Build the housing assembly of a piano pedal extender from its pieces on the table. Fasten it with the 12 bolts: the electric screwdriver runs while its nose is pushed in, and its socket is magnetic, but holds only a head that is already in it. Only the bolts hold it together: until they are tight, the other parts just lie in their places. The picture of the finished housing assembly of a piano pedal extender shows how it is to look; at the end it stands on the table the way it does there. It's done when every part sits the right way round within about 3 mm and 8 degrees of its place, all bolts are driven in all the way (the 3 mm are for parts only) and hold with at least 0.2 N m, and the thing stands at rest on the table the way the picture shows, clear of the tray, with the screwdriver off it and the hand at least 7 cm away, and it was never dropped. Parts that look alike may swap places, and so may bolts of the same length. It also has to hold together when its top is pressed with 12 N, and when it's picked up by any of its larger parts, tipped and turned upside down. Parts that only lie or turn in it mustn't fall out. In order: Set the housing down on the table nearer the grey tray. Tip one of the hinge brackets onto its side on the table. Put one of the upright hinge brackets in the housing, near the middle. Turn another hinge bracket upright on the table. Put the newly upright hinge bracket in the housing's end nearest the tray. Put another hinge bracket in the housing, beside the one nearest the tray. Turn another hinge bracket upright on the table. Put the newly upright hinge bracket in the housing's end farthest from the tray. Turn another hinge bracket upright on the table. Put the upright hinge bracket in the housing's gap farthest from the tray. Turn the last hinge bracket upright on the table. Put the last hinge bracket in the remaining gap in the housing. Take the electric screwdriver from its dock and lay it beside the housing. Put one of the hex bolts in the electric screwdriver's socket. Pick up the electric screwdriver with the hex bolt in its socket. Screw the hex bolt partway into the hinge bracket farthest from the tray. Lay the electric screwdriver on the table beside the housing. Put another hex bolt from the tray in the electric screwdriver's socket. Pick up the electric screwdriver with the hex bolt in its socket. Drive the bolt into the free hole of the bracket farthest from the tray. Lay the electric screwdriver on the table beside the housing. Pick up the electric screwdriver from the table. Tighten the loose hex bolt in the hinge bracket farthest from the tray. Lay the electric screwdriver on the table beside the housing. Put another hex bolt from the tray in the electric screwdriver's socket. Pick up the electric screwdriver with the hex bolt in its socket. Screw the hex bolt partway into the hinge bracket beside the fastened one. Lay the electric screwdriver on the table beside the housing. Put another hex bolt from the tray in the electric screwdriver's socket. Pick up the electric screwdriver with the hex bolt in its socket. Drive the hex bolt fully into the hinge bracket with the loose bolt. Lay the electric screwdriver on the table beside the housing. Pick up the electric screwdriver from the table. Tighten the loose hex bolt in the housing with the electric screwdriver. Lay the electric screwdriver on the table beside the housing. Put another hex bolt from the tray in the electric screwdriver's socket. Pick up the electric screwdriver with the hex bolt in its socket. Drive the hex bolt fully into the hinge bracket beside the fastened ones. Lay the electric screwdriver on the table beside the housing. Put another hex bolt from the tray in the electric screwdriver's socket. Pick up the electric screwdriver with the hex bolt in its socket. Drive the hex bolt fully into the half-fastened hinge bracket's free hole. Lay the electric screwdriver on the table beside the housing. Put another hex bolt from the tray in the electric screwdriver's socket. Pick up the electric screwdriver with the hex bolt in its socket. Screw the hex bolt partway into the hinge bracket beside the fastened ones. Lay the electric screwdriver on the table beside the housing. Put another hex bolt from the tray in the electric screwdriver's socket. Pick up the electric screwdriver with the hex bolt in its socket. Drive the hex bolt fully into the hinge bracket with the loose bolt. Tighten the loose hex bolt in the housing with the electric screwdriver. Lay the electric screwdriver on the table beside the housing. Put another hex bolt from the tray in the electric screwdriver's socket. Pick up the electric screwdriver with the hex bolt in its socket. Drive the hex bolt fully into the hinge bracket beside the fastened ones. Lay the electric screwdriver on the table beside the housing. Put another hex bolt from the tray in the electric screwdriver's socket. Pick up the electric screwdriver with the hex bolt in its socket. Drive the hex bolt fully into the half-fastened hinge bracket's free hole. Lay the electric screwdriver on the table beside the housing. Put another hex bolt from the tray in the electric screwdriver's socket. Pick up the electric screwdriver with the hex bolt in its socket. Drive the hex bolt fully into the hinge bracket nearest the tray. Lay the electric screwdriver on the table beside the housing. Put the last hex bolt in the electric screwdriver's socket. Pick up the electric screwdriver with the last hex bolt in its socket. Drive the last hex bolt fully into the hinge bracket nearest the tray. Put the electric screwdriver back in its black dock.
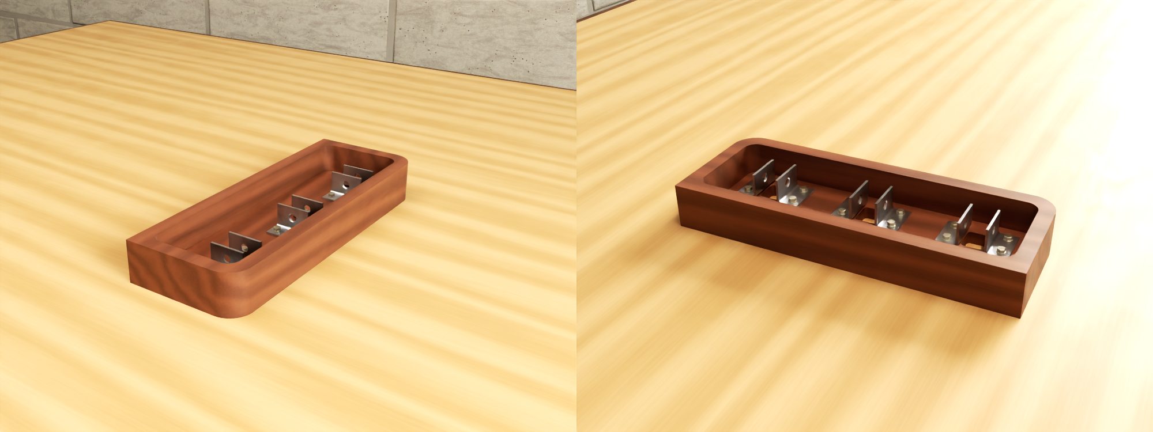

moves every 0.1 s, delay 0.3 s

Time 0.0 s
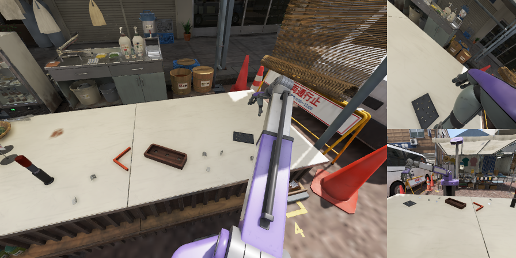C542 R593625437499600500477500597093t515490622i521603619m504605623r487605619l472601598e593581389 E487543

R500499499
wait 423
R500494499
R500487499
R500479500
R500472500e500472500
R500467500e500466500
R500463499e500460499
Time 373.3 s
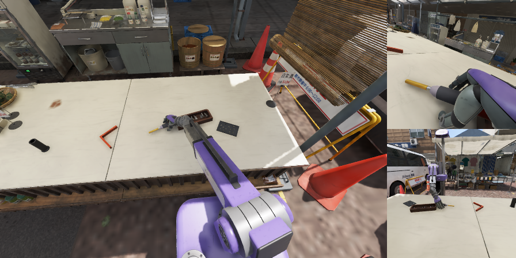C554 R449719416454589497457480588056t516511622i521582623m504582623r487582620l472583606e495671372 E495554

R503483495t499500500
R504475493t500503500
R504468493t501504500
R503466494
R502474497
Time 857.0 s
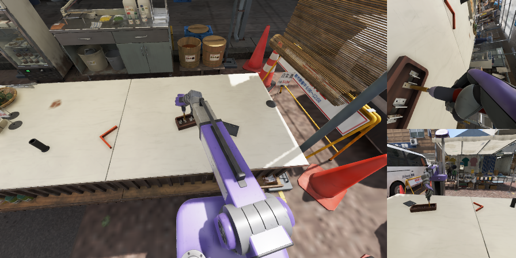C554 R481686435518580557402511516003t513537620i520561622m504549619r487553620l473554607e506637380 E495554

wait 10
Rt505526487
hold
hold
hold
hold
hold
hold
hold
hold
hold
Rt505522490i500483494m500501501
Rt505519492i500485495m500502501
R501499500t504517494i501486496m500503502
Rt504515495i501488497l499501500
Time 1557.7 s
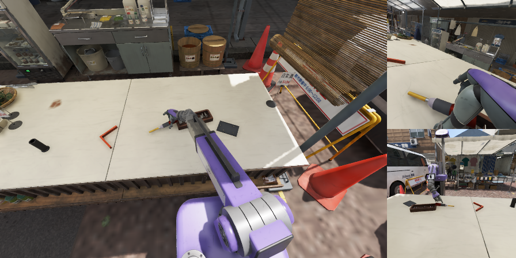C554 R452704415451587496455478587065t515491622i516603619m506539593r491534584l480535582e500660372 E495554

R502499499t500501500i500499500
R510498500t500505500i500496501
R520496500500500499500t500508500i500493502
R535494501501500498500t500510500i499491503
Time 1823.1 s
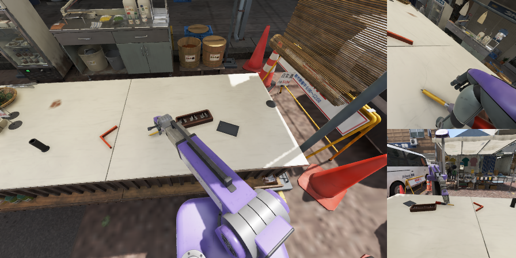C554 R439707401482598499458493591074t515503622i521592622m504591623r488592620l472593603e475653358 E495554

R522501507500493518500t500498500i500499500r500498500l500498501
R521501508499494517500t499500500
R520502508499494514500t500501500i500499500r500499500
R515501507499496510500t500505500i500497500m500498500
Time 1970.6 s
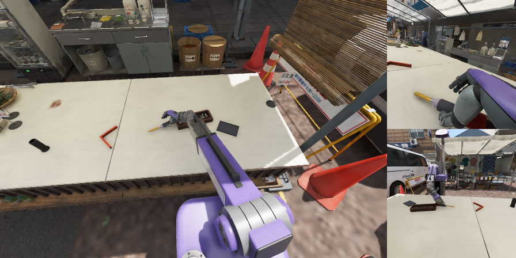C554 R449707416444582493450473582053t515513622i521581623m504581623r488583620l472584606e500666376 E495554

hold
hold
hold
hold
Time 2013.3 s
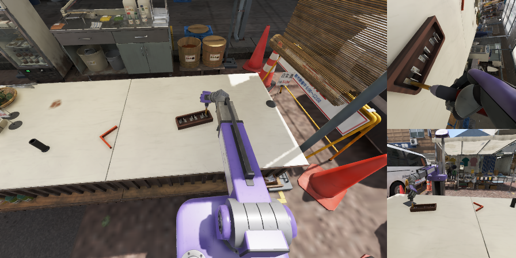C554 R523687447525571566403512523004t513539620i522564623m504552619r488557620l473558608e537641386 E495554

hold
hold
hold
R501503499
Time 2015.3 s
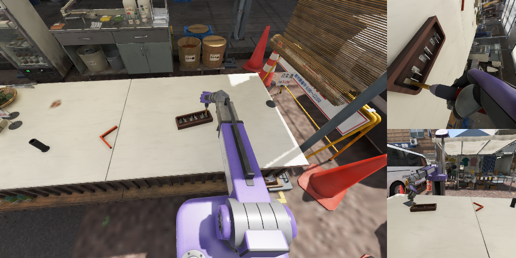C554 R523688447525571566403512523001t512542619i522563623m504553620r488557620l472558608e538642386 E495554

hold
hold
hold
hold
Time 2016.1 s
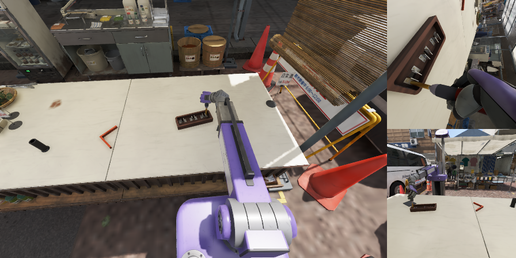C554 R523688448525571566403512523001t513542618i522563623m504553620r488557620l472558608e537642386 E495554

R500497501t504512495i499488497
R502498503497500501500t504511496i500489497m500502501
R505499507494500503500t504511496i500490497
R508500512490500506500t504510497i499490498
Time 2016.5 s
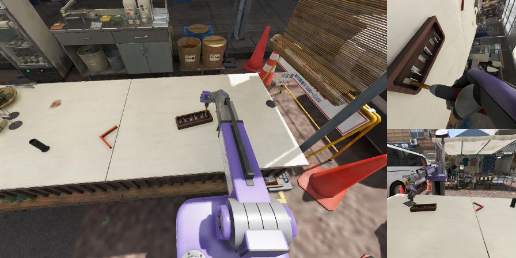C554 R523687448525571566403512523003t513541619i521564623m504554620r488557620l472558608e537641386 E495554

R510501517487500508500i499490498
R511502519485500509500t503509497m500501500
R512503520484500509500
R512504519484500509500i500491498
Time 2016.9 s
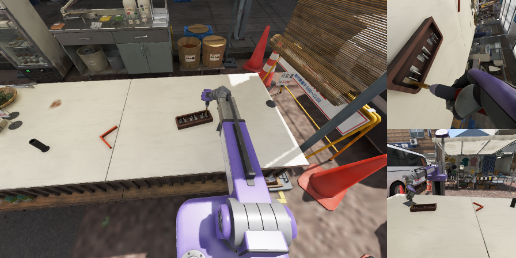C554 R524687451521578559403510522004t513541619i521564623m504555621r488557620l472558608e540640391 E495554

R511505517485500508500
R509504513487500507500
R506503508491500505500
R503500504495500503500
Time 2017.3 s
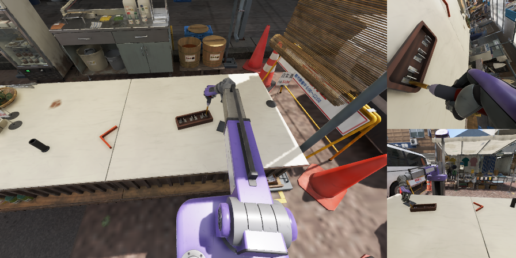C554 R528689457511590542402503520005t514540620i521564623m504556621r488557620l472558608e547638407 E495554

R502496501
R501492499
R500489499t502509497
R500486499
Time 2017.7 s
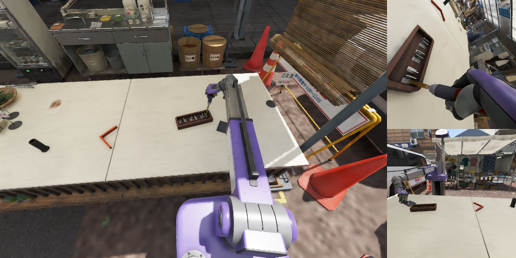C554 R530691460506594533402499520005t514540620i521564623m504556621r488557620l472558608e552639416 E495554

R499483499
R496482497
R490483496
R490488496
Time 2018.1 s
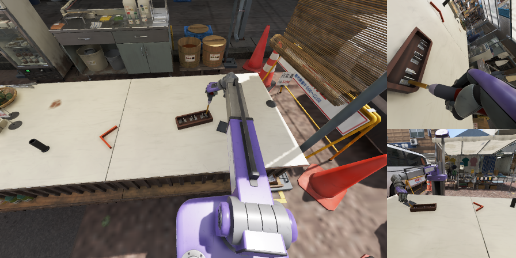C554 R530687460506594532402499520005t515540620i521563623m504556621r488557620l472558608e552637417 E495554

R494493497
hold
hold
hold
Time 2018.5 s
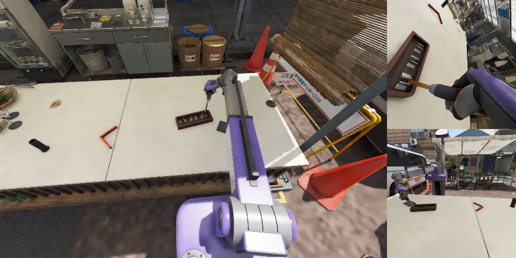C554 R527682459506594532402499520005t515540620i521563623m504556621r488557620l472558608e550632416 E495554

hold
hold
hold
hold
hold
hold
hold
hold
hold
hold
hold
hold
hold
R500498499
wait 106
R501496499
R501487499
R501480499
R500483499
hold
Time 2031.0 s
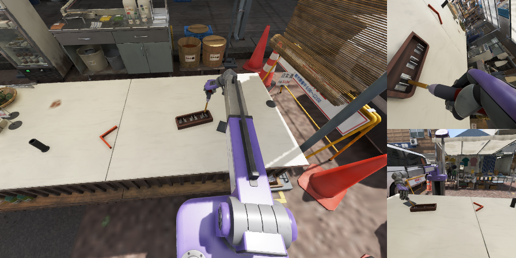C554 R527682459506594532402499520005t515540620i521563623m504556621r488557620l472558608e550631415 E495554

R500497500
hold
hold
hold
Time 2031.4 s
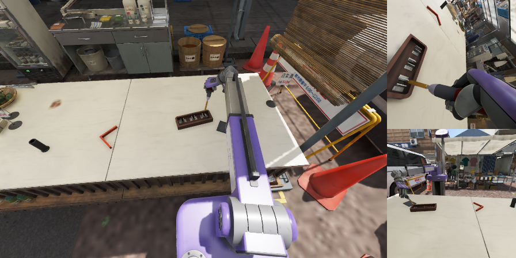C554 R526677459506594532402499520005t515540620i521563623m504556621r488557620l472558608e550627415 E495554

B500502500
B500508500
B500518500
B501529499
B501539499
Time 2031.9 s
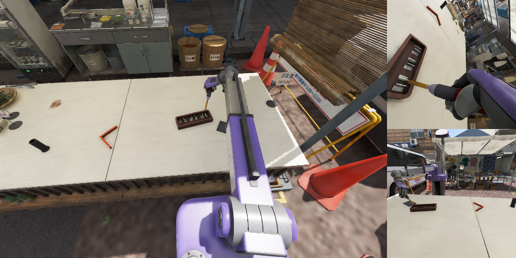C554 R526677460506594532402499520005t515540620i521563623m504556621r488557620l472558608e549627416 E495554

B501547499
R500498498 B501556499
B501563499
B501567499
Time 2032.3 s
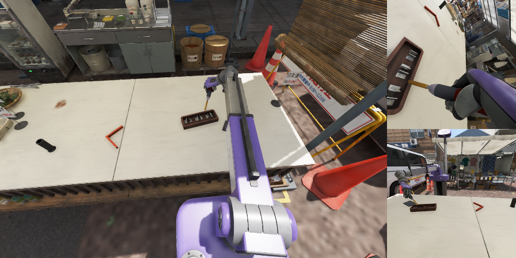C554 R525677462506594532402499520005t515540620i521563623m504556621r488557620l472558608e550627418 E495554

B501571498
B502571498
B502572499
B501567499
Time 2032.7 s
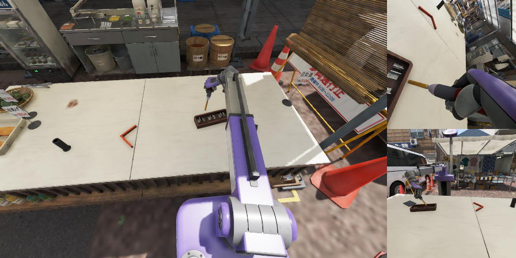C554 R523676460505594532402499519005t515540620i521563623m504556621r488557620l472558608e550626416 E495554

B501564499
B501558499
B501552499
B501544499
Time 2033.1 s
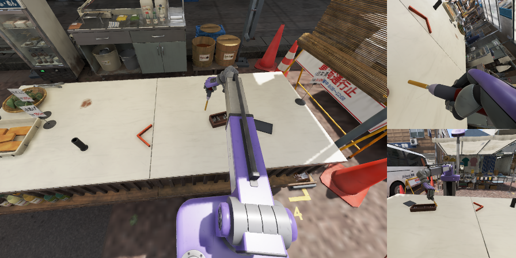C555 R526676452506594532402499520005t515540620i521563623m504556621r488557620l472558608e552626408 E495554

B500533499
B500523499
B500511500
hold
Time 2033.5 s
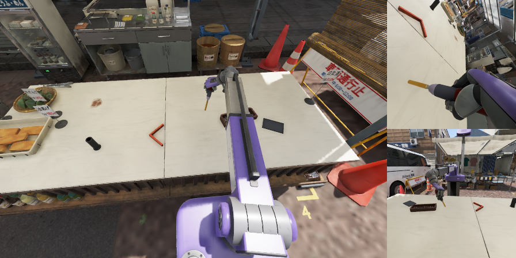C554 R528676461505594532402499518005t515540620i521563623m504556621r488557620l472558608e554626417 E495554

hold
hold
R499498499
hold
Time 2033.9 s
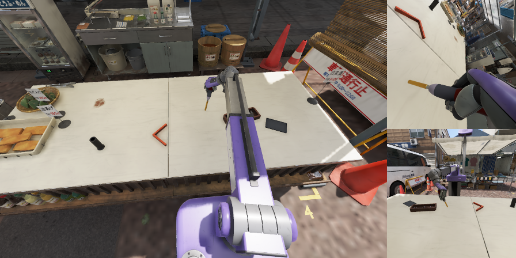C554 R526676459506594532402499520005t515540620i521563623m504556621r488557620l472558608e549626415 E495554

hold
hold
hold
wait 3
E501500
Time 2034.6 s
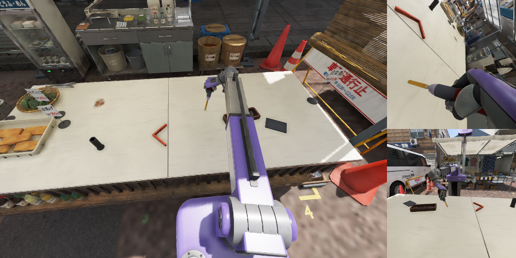C554 R525676459506594532402499520005t515540620i521563623m504556621r488557620l472558608e548626415 E495554

E513500
E533500
E551500
E552500
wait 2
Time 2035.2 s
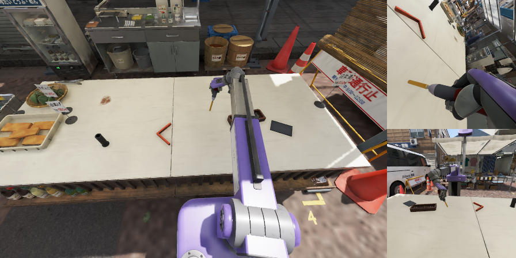C554 R535676457507594532403499524005t515540620i521563623m504556621r488557620l472558608e556626412 E499554

hold
hold
hold
hold
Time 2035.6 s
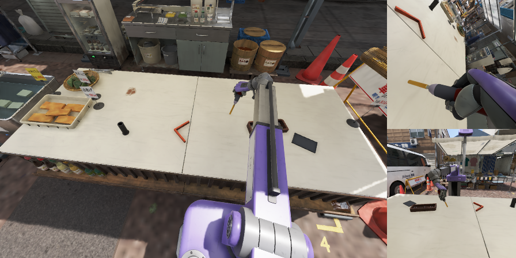C554 R578678448513594530408499540005t515540620i521563623m504556621r488557620l472558608e591628400 E508554

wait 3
R495494498
R487488497500499500500
R474483495501498499500
R462482494501498499500
R451484492502497499500i499492498
R446486490502497499500
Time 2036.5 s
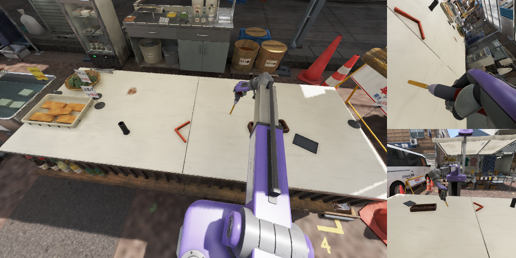C554 R577677447513594530409499540005t515540620i521563623m504556621r488557620l472558608e591627399 E508554

R444487488502496499500
R442487486502496499500
R443488487503495499500
R445490488503495498500
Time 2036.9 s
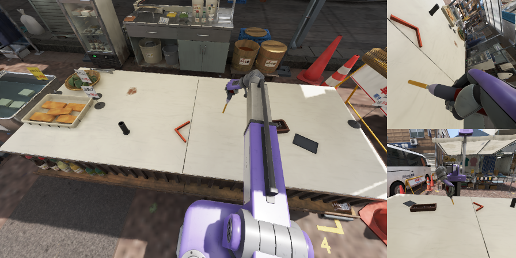C554 R561671444513594533407500537005t515540620i521563623m504556621r488557620l472558608e576622396 E508554

R444491490503495498500
R443492490503495499500
R442492490503494499500
R442492491503494499500
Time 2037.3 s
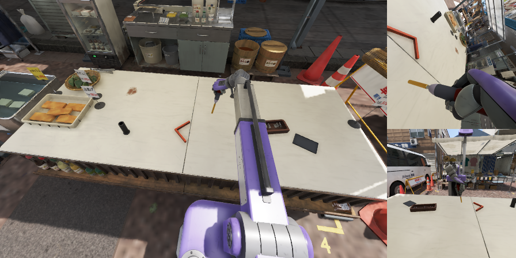C554 R539667440514592537405501532005t515540620i521563623m504556621r488557620l472558608e558619390 E508554

R444492491503494499500
R445491490504494499500
R445491488504494499500
R445491487504494499500
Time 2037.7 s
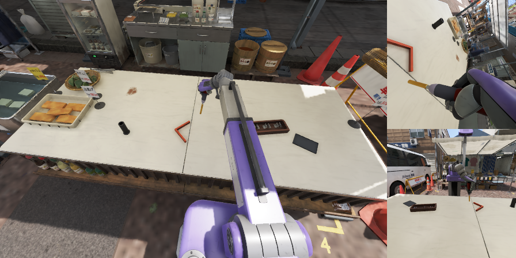C554 R517665437513590541403503525005t515540620i521563623m504556621r488557620l472558608e539618387 E508554

R444492486504494499500
R445493485504494499500t501509496
R443493484504494499500
R442493484504494499500
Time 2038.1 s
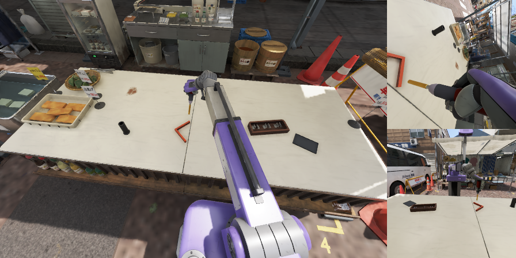C554 R496662434512588546402504518005t515540620i521563623m504556621r488557620l472558608e522616383 E508554

R443492486504494499500
R443493487504493499500
R444493488504493499500t500508497
R444494488504493500500
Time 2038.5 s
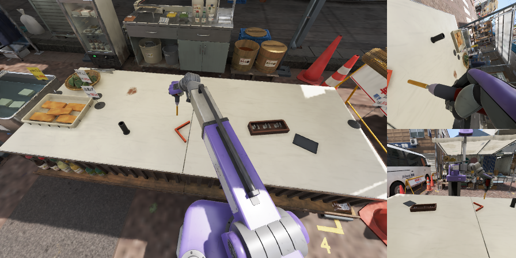C554 R474664429510585552401505511004t515540619i521563623m504556621r488557620l472558608e505619379 E508554

R443494488504494500500
R441496487504494500500
R441497486504494500500
R442497486504494500500
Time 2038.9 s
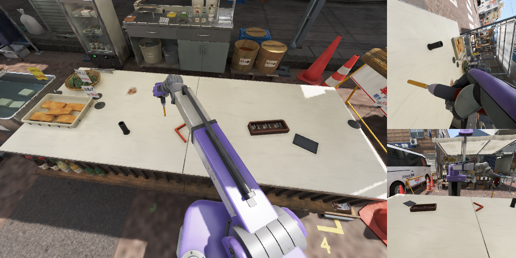C554 R452662425507582557400507503004t515540619i521563623m504556621r488557620l472558608e487618375 E508554

R444496486503495500500
R444495487503495500500
R444494488503495500500
R444493488503495500500
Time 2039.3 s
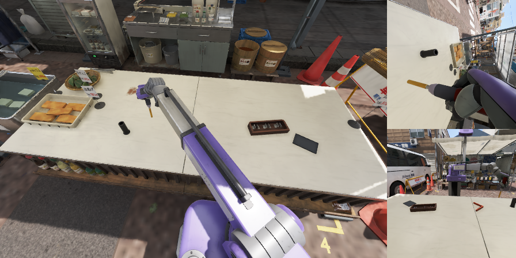C554 R430662420503579562400508496004t515540619i521562623m504556621r488557620l472558608e469618372 E508554

R445493488503495500500
R447494486503496500500
R451495485503496500500
R456496486
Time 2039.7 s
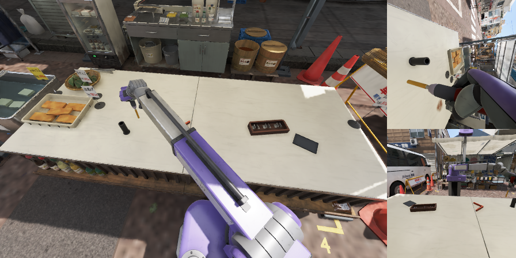C554 R408660416500576565401509490004t515540619i521562623m504556621r488557620l472558608e451618369 E508554

R466498489501498501500
R475501493501498501500
R485502495
Rt500508497
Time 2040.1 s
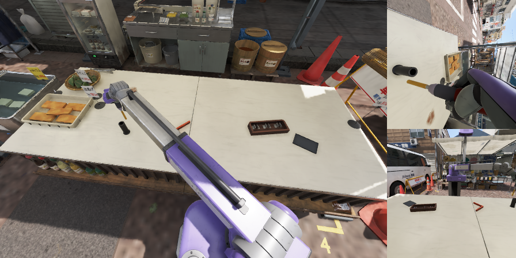C554 R389659411498574567402510486004t515540619i521562623m504556621r488557620l472558608e434617366 E508554

hold
hold
hold
hold
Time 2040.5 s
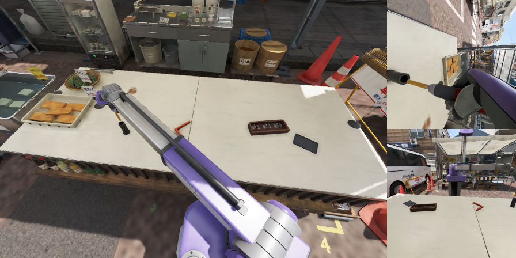C554 R381660410496573568402510484004t515540619i521562623m504556621r488557620l472558608e428619365 E508554

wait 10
Rt499508497
R500500499
R499504499501500501500
R498508499
R498510499501500501500
